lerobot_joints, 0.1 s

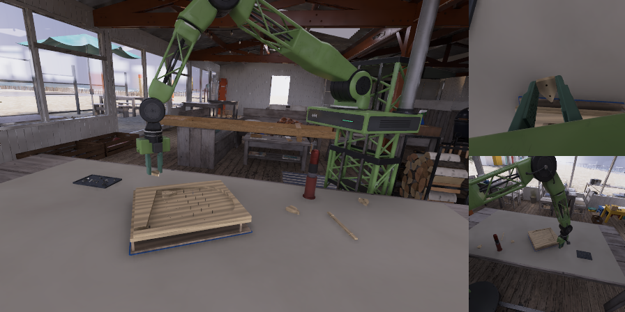R joints 2 63 92 0 25 69, 933 -25 64, 1 0 -100, -94 -33 -1, 31. Torso joints 816. Base. Camera 955 864 379, -35 -90 -26, -94 35 5
{"j1.pos": 1.7, "j2.pos": 63.3, "j3.pos": 92.0, "j4.pos": 0.0, "j5.pos": 24.5, "j6.pos": 69.1, "grip.pos": 30, "t1.pos": 815.6, "forward.pos": 0.0, "left.pos": 0.0, "turn_left.pos": 0.0}

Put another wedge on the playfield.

{"j1.pos": -1.0, "j2.pos": 62.9, "j3.pos": 92.6, "j4.pos": 0.2, "j5.pos": 24.3, "j6.pos": 62.1, "grip.pos": 0, "t1.pos": 815.6, "forward.pos": -0.1, "left.pos": 0.0, "turn_left.pos": 0.0}
